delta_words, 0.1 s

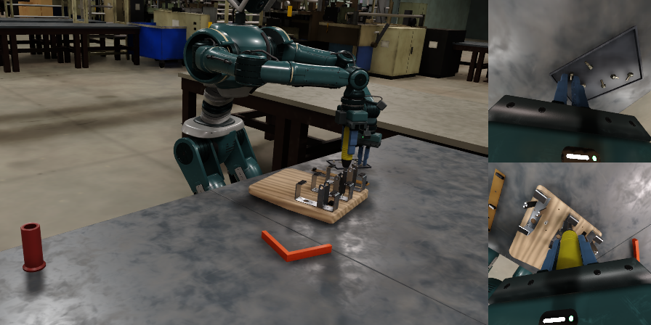R 332 400 1334, 2 100 -1, 23 -2 -97, 33. L 498 575 1743, 0 100 0, -89 0 46, 9. Base. Camera 1353, 2 33 94, 100 -5 0

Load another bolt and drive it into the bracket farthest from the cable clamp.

R down 3 tipaway 0 close 33 L down 3 away 1 tipaway 0 close 9 B500500500
